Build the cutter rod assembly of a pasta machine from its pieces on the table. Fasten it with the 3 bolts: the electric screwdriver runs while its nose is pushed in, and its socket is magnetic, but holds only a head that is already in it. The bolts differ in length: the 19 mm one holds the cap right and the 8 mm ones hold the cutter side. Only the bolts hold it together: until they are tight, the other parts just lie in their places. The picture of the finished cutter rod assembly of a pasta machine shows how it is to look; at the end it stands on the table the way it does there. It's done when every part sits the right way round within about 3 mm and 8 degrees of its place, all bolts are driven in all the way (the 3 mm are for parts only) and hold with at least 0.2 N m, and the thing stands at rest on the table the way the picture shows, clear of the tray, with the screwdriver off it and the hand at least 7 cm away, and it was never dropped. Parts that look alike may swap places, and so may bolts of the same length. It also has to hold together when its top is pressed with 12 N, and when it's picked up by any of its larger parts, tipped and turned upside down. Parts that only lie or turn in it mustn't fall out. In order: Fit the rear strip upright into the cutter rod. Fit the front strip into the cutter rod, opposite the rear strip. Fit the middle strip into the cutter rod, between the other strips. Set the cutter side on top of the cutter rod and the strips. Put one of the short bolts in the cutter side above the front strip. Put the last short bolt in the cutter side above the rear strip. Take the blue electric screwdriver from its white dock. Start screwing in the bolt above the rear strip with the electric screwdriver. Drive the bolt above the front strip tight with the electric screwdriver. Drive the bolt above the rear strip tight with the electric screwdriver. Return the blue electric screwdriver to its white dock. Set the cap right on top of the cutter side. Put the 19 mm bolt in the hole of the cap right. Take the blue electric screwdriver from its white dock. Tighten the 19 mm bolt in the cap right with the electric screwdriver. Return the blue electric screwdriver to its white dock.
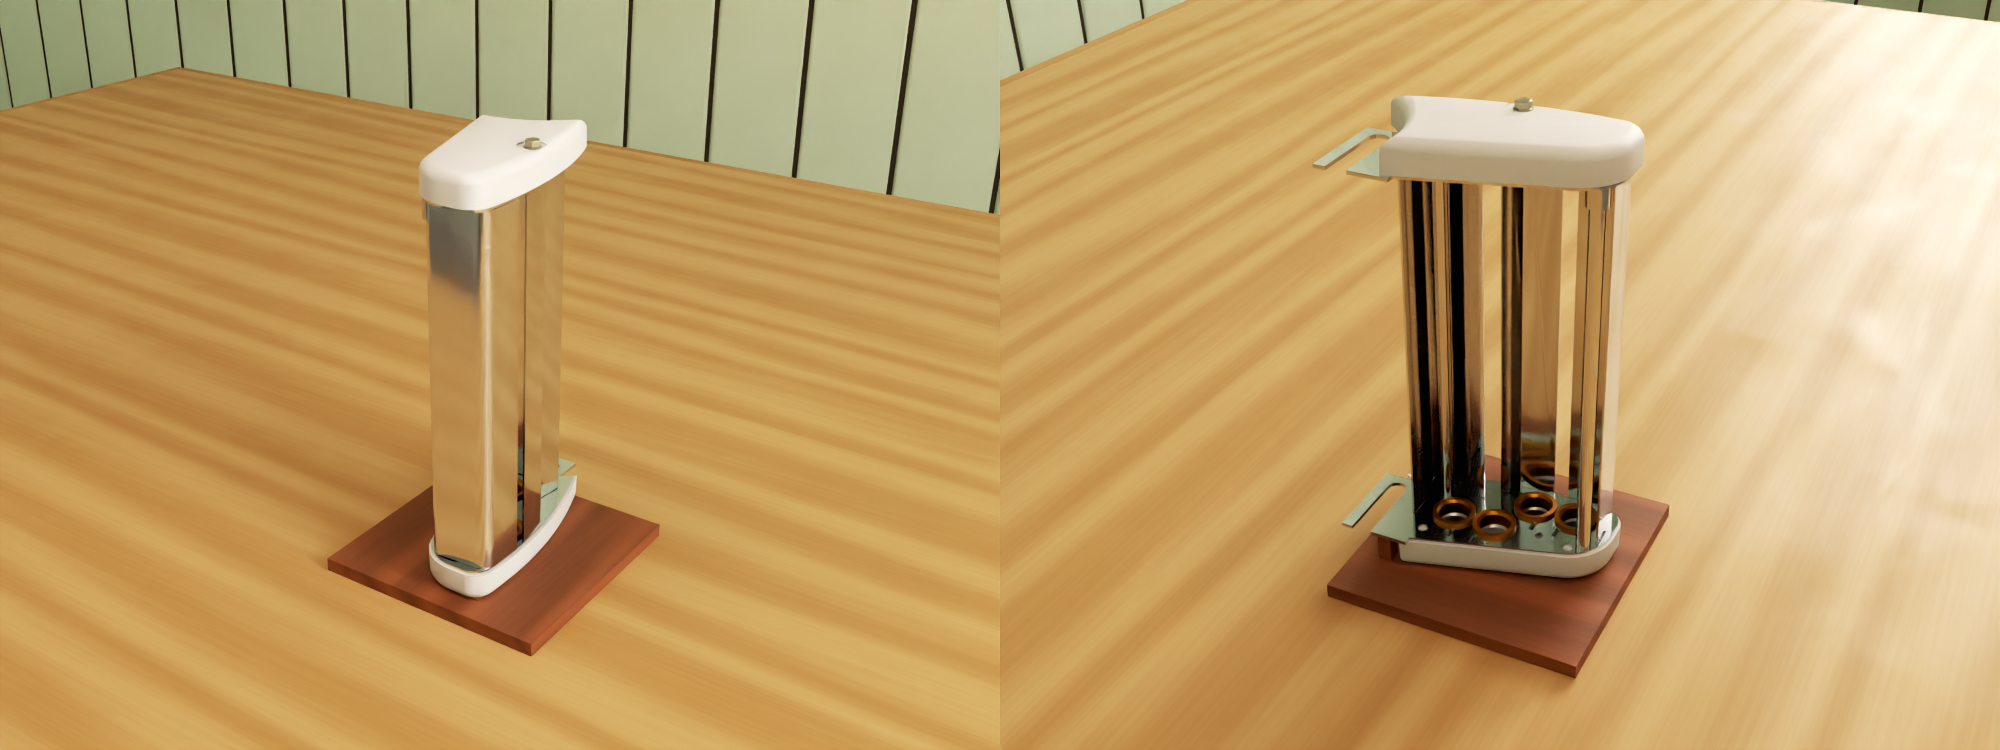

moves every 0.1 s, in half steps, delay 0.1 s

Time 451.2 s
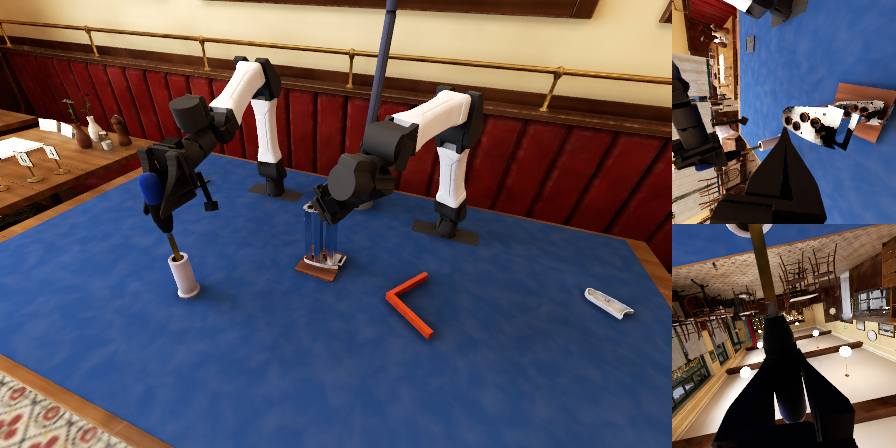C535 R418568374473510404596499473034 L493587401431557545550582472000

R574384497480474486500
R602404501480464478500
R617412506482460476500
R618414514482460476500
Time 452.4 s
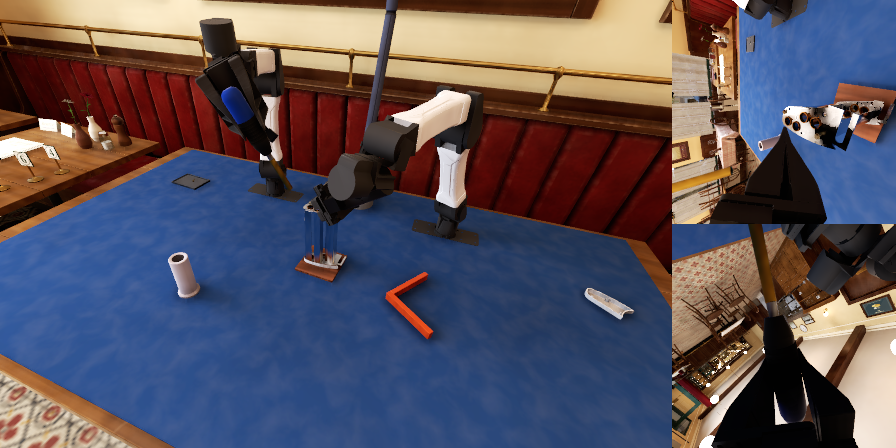C535 R471535387540504409584458535034 L493587401431557545550582472000

R543454529492482488500
R523462517491490492500
hold
R505472505
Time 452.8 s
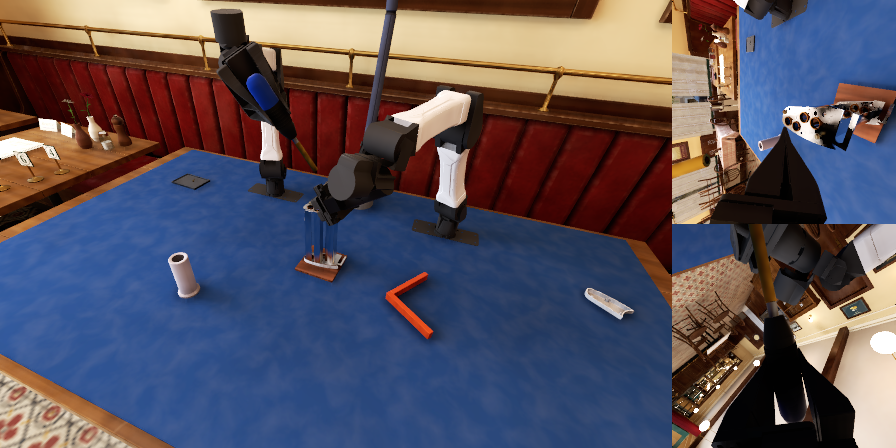C535 R478532392549503413577452542034 L493587401431557545550582472000

hold
hold
hold
hold
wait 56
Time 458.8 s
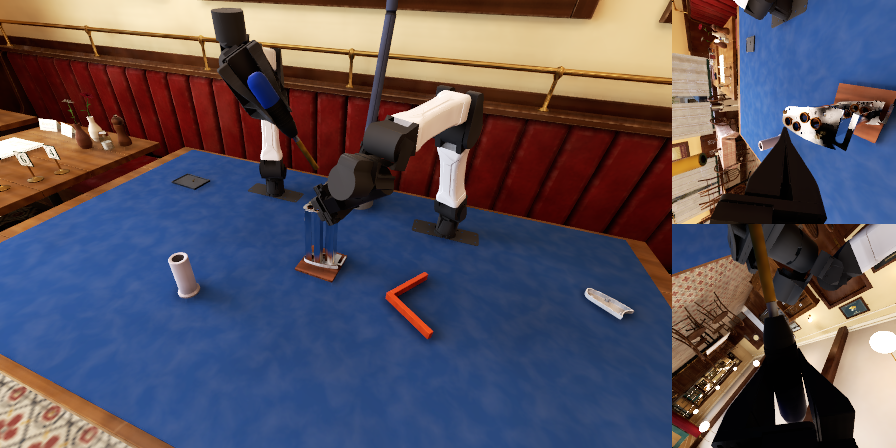C535 R478532392550503413577452543034 L493587401431557545550582472000

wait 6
R513488505495504503500
R531510510504510511500
R545536518512516529500
R555552522515518548500
R552548515506516560500
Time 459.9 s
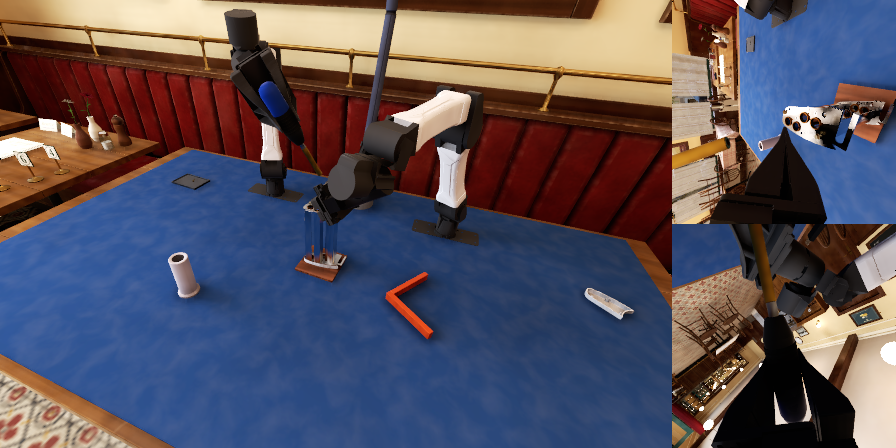C535 R484540394542517411585459532034 L493587401431557545550582472000

R546536497495510562500
R531522486488506547500
R521510486487502526500
R512500490486502509500
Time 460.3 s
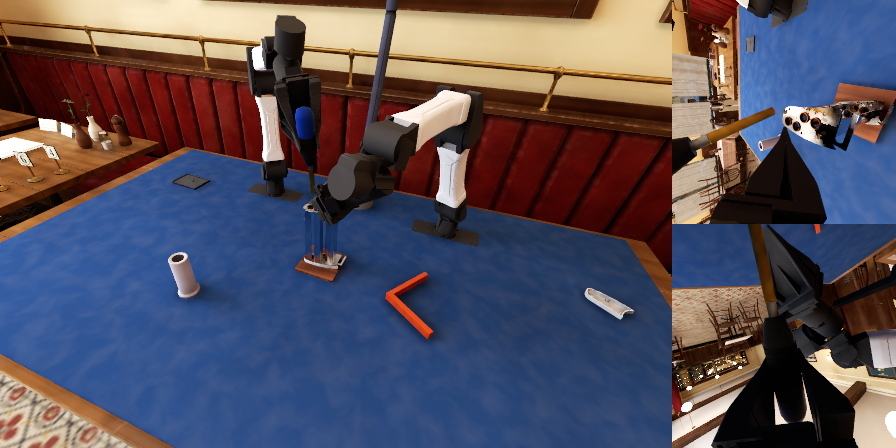C535 R491551395527534410596492525034 L493587401431557545550582472000

hold
hold
hold
hold
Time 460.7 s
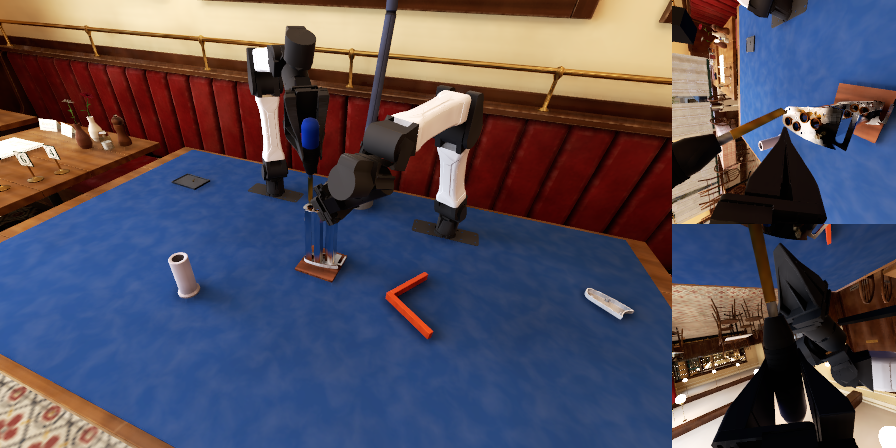C535 R492554396525535410597496525034 L493587401431557545550582472000

R502468490487500495500
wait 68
R500472488487502491500
R497474487486504489500
R497474487486504487500
hold
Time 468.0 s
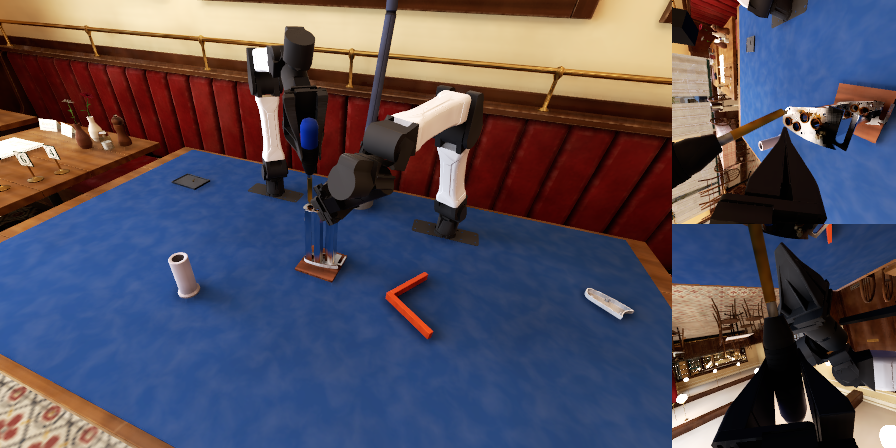C535 R491554395524534409597495524034 L493587401431557545550582472000

hold
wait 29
R504470491
R504472491
R504476491
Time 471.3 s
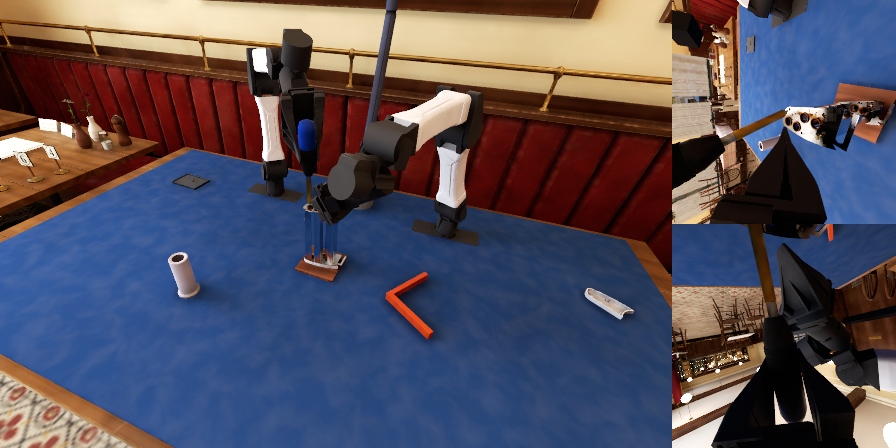C535 R490555395524534409597494523034 L493587401431557545550582472000

R506476491
hold
hold
hold
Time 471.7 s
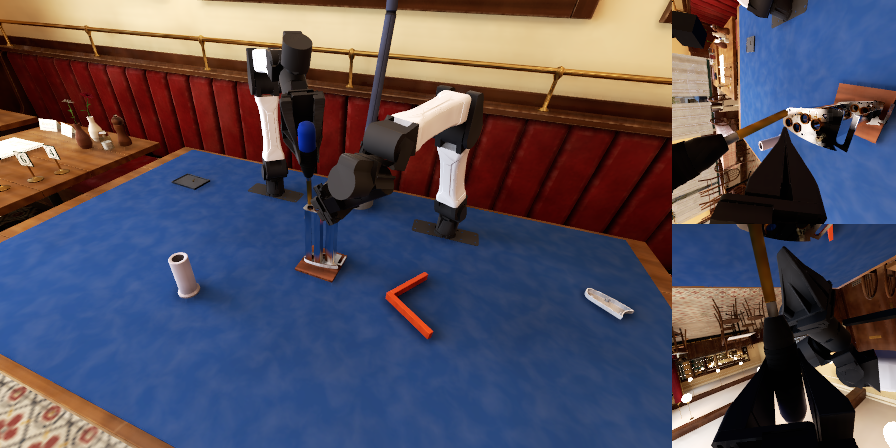C535 R490555395524533409597493523034 L493587401431557545550582472000

hold
hold
hold
hold
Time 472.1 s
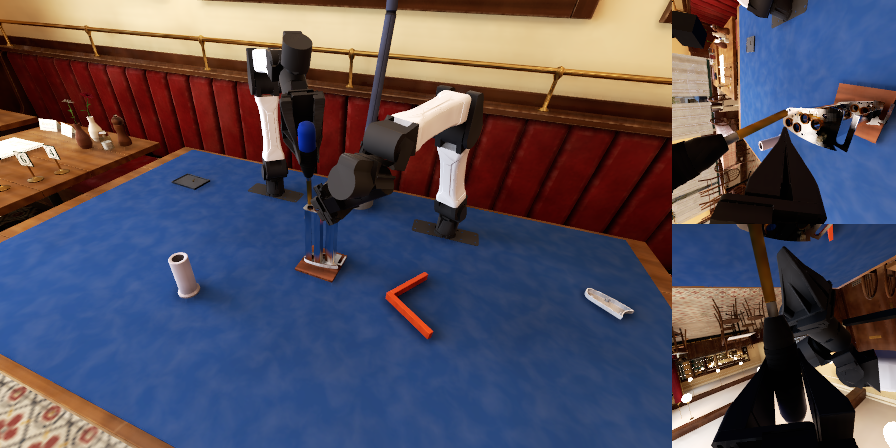C535 R490555395524533409597493523034 L493587401431557545550582472000

hold
hold
hold
hold
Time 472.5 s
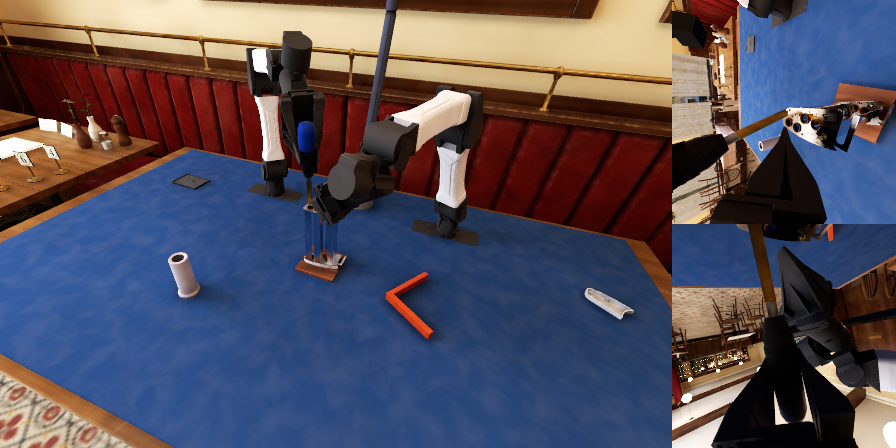C535 R490555395524533409597493523034 L493587401431557545550582472000

hold
hold
hold
hold
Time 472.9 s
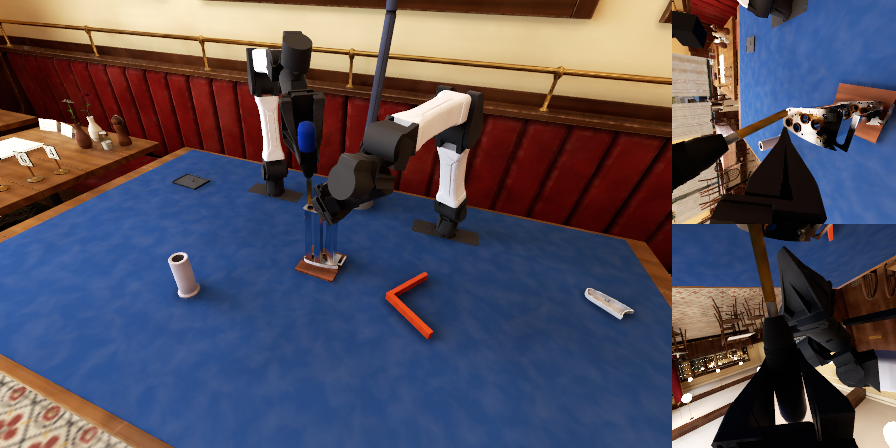C535 R490555395524533409597493523034 L493587401431557545550582472000

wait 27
R502468498480500496500
R502464509474500497500
R501462515470502496500
R500462518468502495500
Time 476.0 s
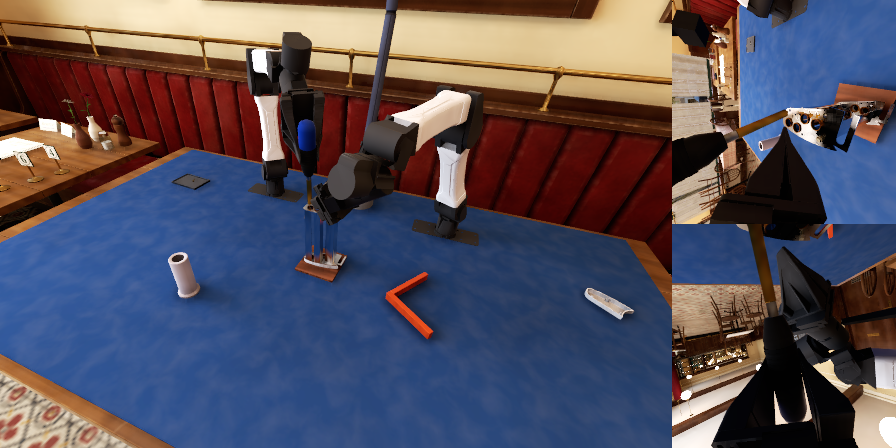C535 R491555397525529407597495524034 L493587401431557545550582472000

R502462521468502495500
R501464523468502495500
R499466522468502495500
R498466520471502494500
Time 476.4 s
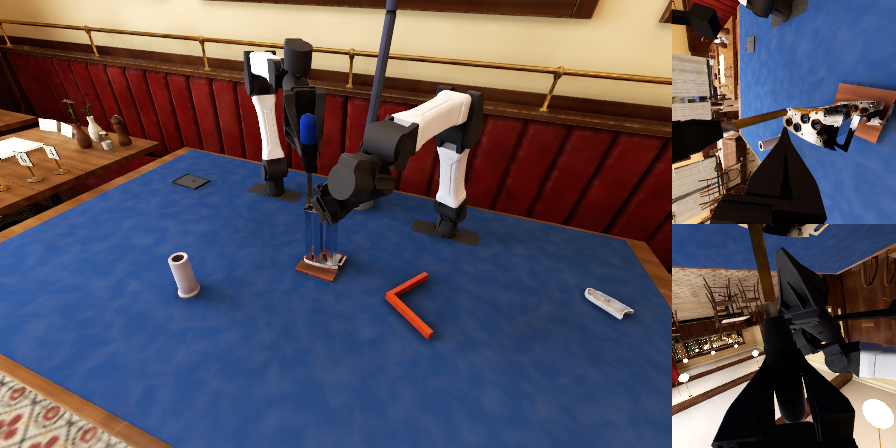C535 R491553403524517404597498524034 L493587401431557545550582472000

R500468512477502493500
hold
hold
hold
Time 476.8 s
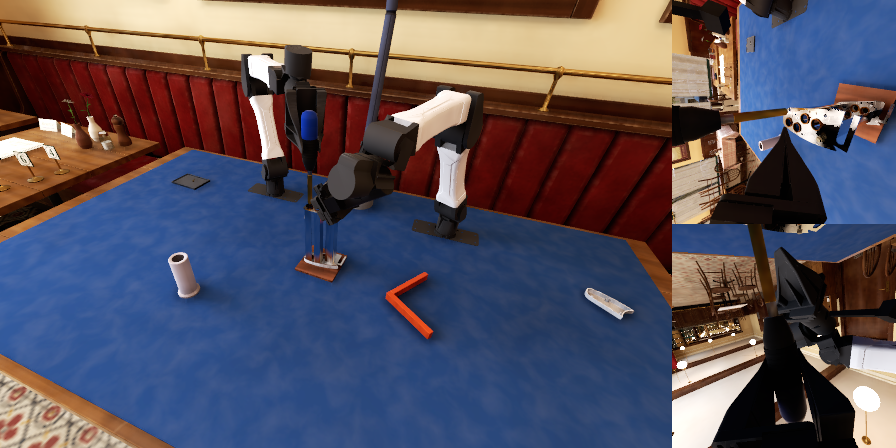C535 R491553405524510403597499524034 L493587401431557545550582472000

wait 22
R498482498492502498500
R496506499500502502500
R493532503509500508500
R492556509518500514500
R491566513523500517500
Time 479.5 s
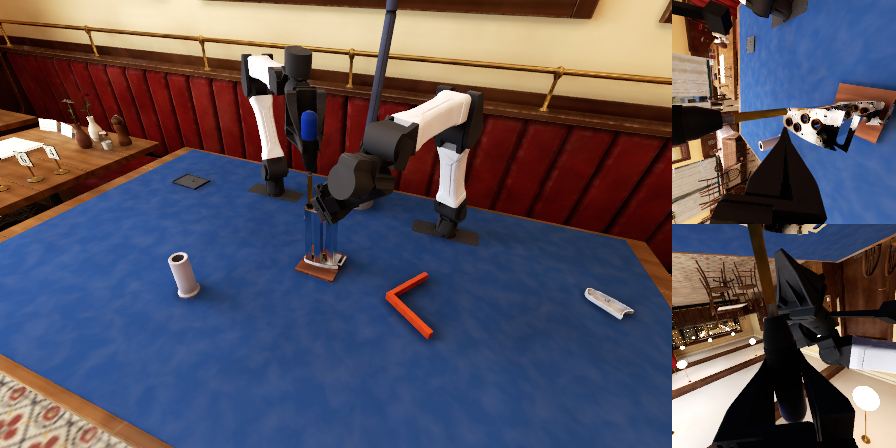C535 R491554405524511404597499524034 L493587401431557545550582472000

R491564513
R489564512
hold
hold
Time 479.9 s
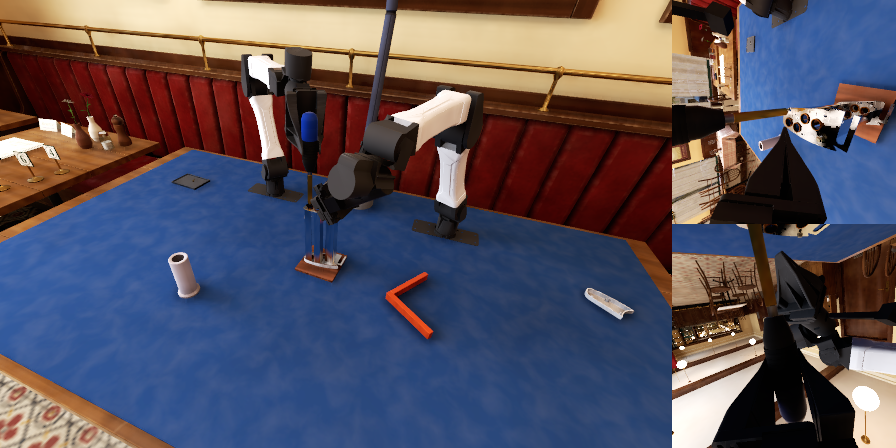C535 R491555406524511404597499524034 L493587401431557545550582472000

hold
R492550511519500516500
R493530507512500511500
R495510503505500507500
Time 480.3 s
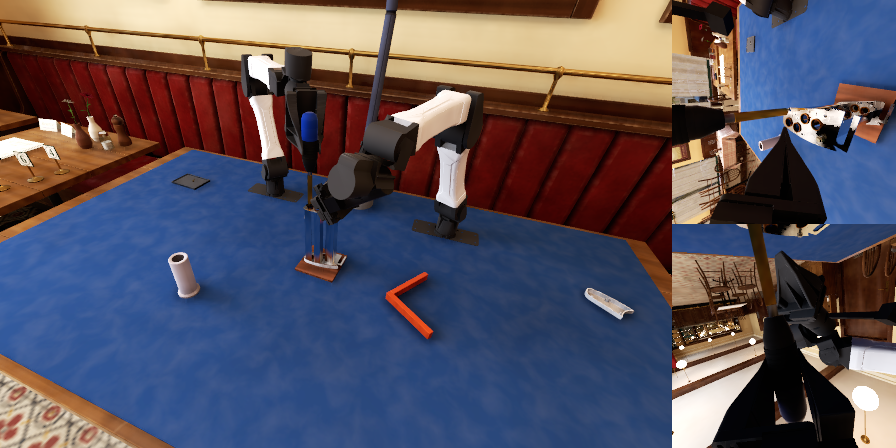C535 R491554405524511404597499524034 L493587401431557545550582472000

R498492500498500502500
R498484498494500499500
R500484498
hold
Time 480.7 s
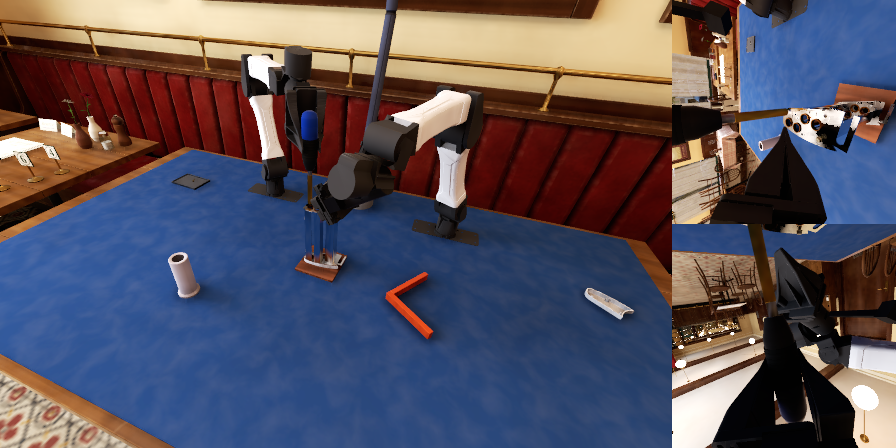C535 R491553405524510403597499524034 L493587401431557545550582472000

hold
R500486498495502497500
hold
hold
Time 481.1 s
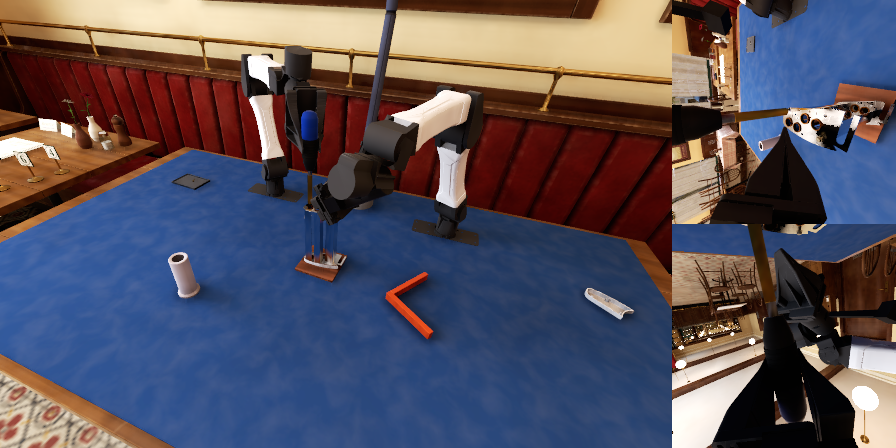C535 R491553406524510403597499524034 L493587401431557545550582472000

hold
hold
hold
hold
hold
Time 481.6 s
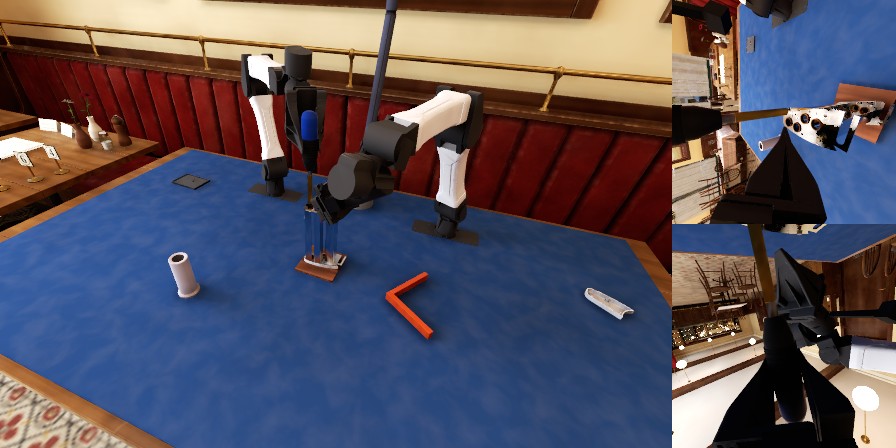C535 R491553406524510403597499524034 L493587401431557545550582472000

hold
hold
hold
hold
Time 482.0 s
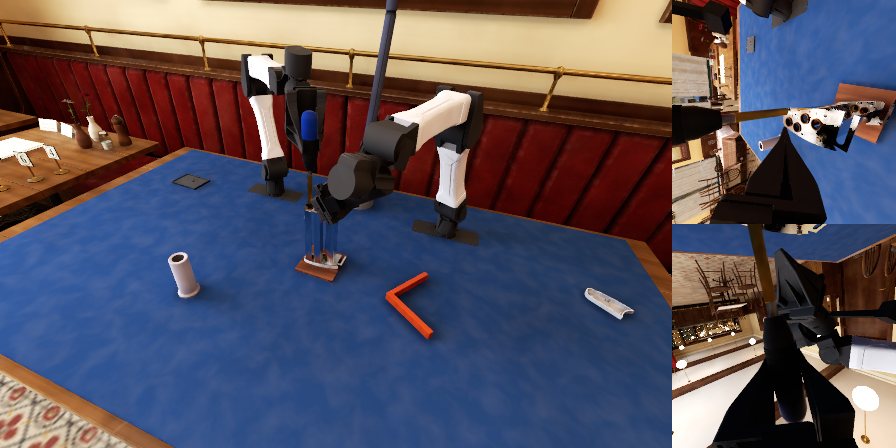C535 R491553406524510403597499524034 L493587401431557545550582472000

hold
hold
hold
hold
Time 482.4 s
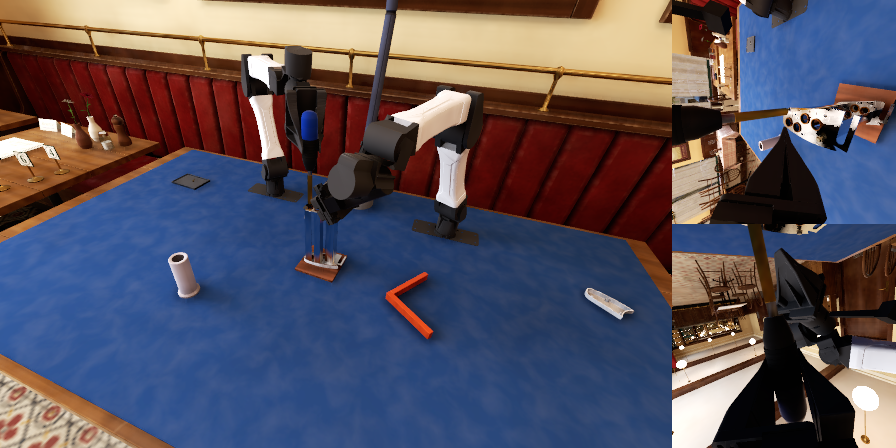C535 R491553406524510403597499524034 L493587401431557545550582472000

hold
hold
hold
hold
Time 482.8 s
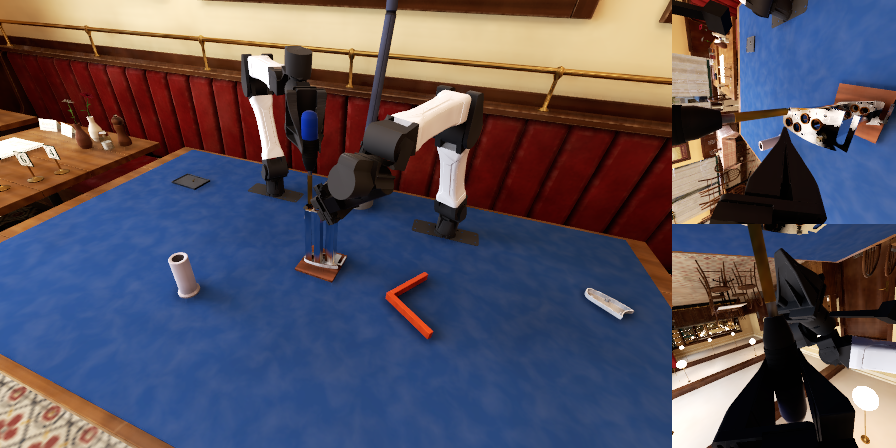C535 R491553406524510403597499524034 L493587401431557545550582472000

hold
hold
hold
hold
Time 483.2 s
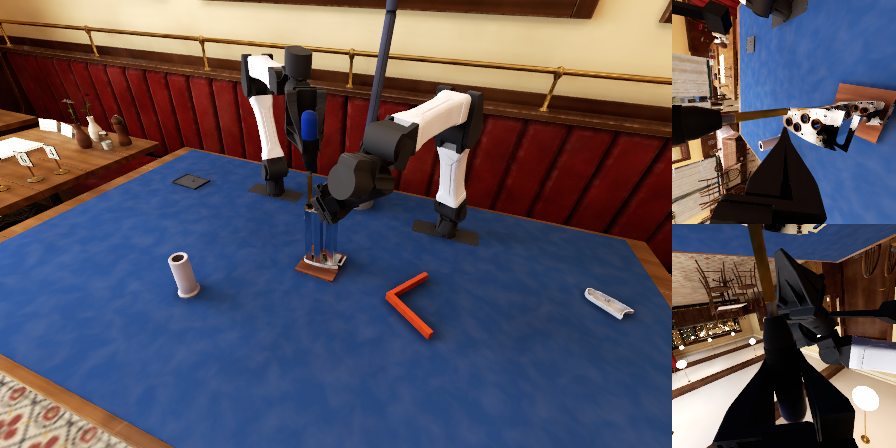C535 R491553406524510403597499524034 L493587401431557545550582472000

hold
hold
hold
L498502502
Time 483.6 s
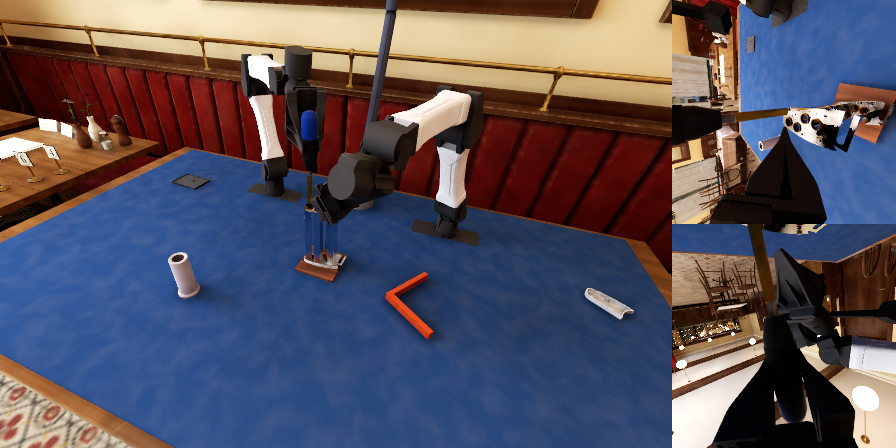C535 R491553406524510403597499524034 L493587401431557545550582472000

L493510503
L491518502
L489518502502502502500
L492518500500502500500
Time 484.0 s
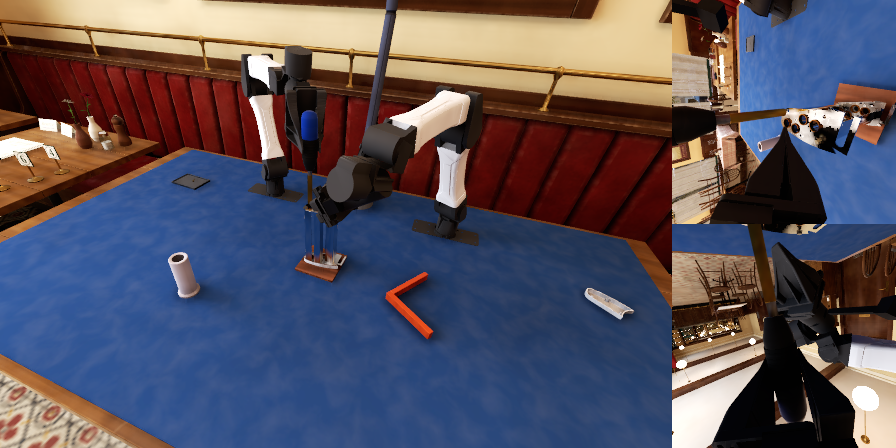C535 R491553406524510403597499524034 L492589401431557545550582472000

L496520497496500497500
L501520494495498495500
L504522491493498494500
L504524489491500492500
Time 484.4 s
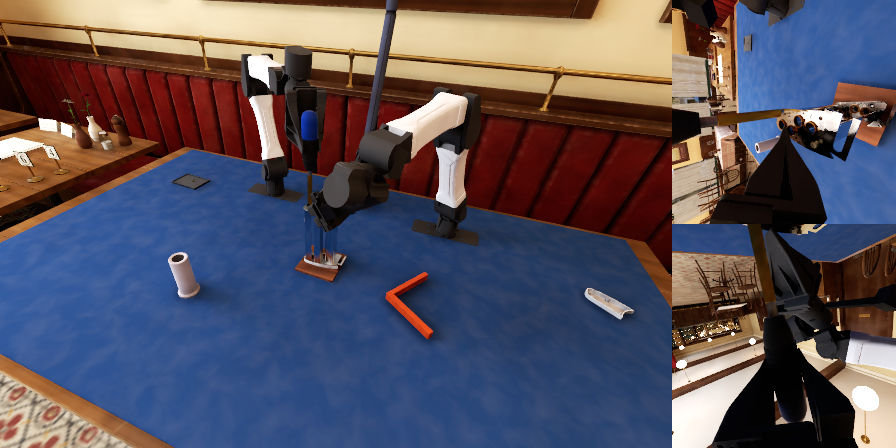C535 R491553406524510403597499524034 L491591401432557545550582472000

L507528487488498489500
L507530487488498489500
L507530487488498489500
hold
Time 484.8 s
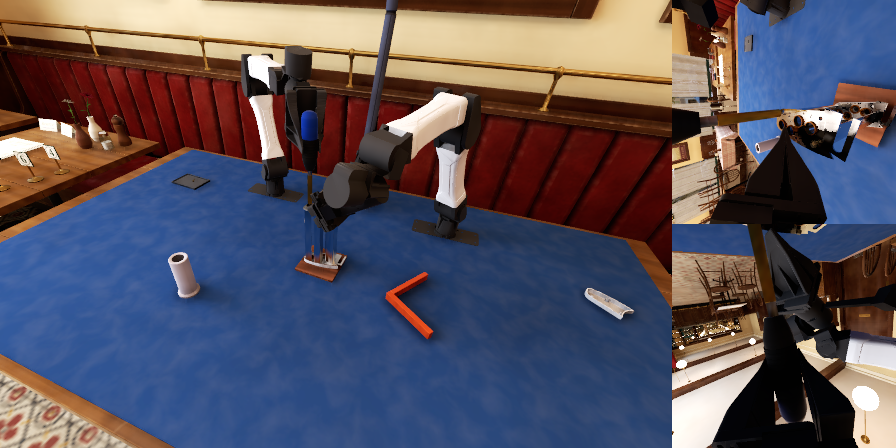C535 R491553406524510403597499524034 L491592401432558545550582472000

hold
hold
hold
hold
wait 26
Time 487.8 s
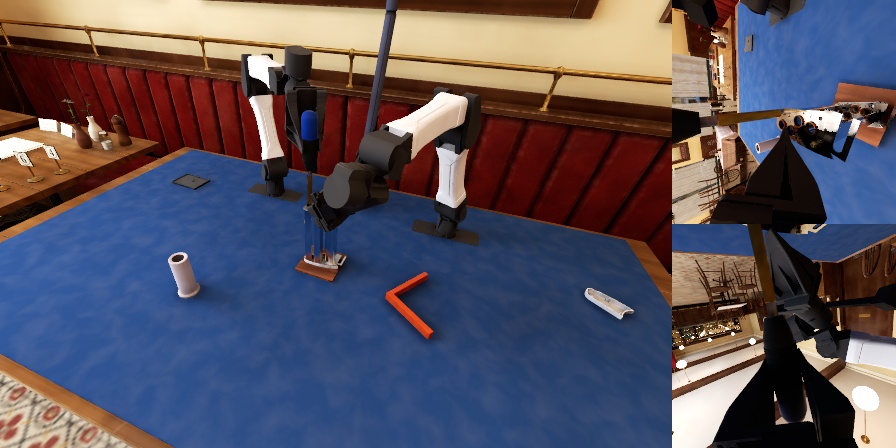C535 R491553406524510403597499524034 L491592401432558545550582472000

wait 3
R499486496
R499484494
R501480494493500496500
R503474495491500494500
R503468495487500491500
R503458495486500491500
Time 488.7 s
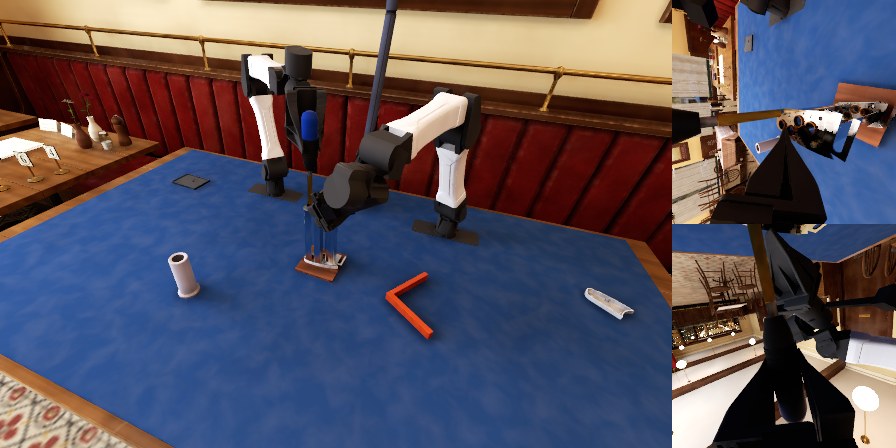C535 R491553405524510403597499524034 L491592401432558545550582472000

R504448493482500488500
R504440493480500486500
R504432493479500485500
R506428493477500485500
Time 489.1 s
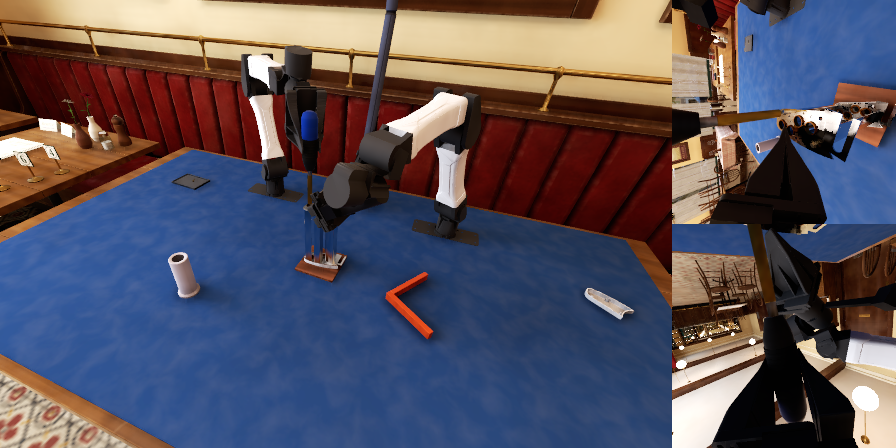C535 R490552405524509403597499524034 L491592401432558545550582472000

R506432493477500485500
R503446495
R503456496484502489500
hold
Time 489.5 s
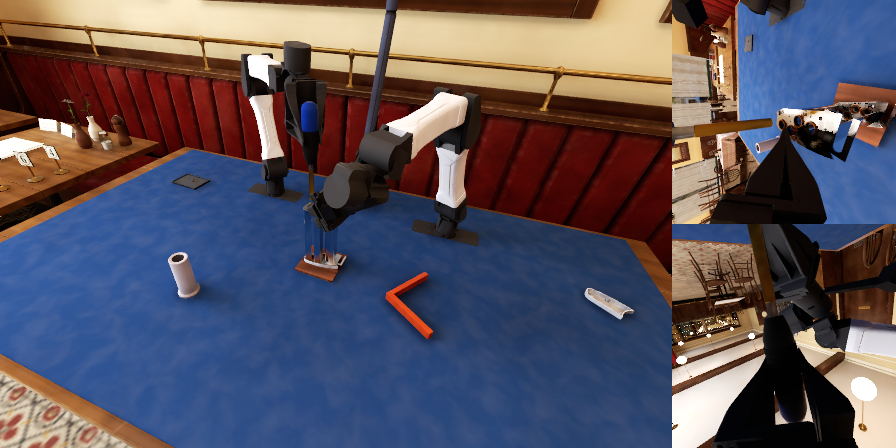C535 R491548405524504403597498524034 L491592401432558545550582472000

hold
hold
hold
hold
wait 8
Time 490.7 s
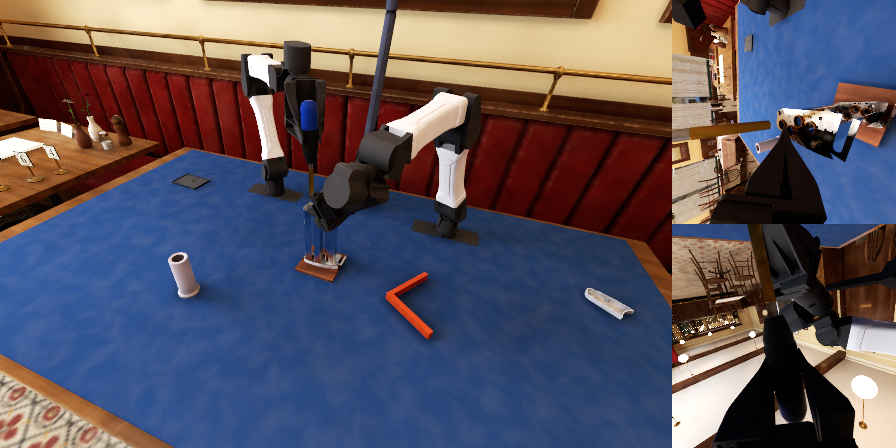C535 R491547405524503403597498524034 L491592401432558545550582472000

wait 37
L507526487
L506520491491498492500
L503512495495500495500
L500504498498500498500
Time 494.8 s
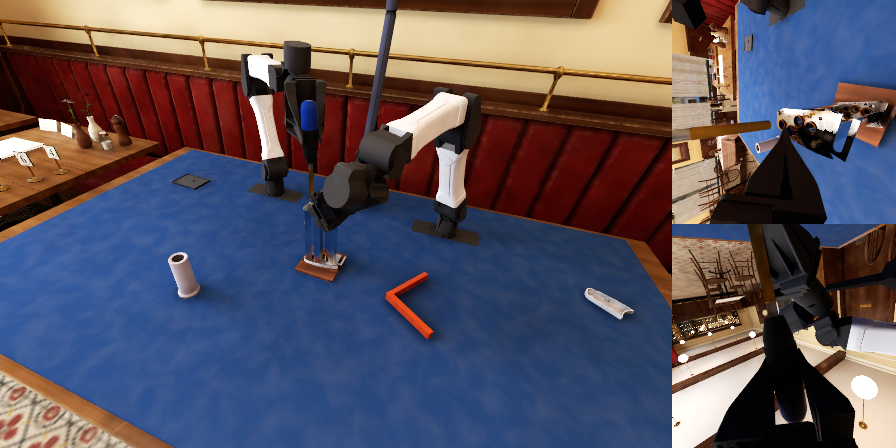C535 R491547405524503403597498524034 L491591401432557545550582472000

L498498502500500500500
L498492502
L500488502502500500500
L500486500
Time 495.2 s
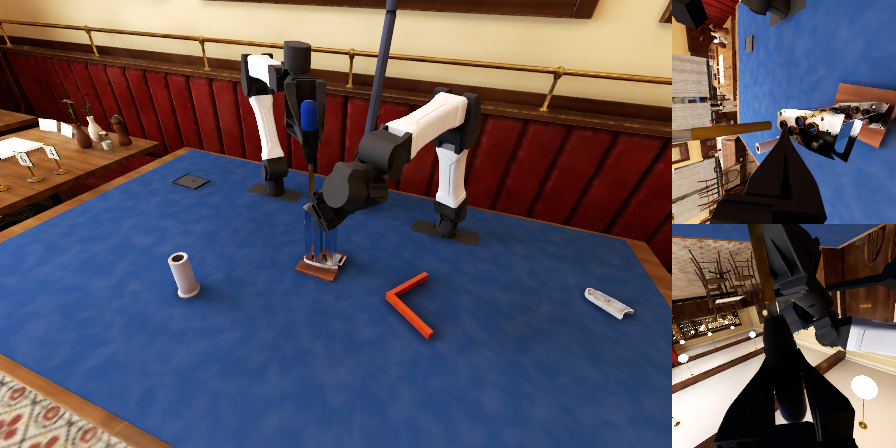C535 R491547405524503403597498524034 L491590401431557545550582472000

L500488502
hold
hold
hold
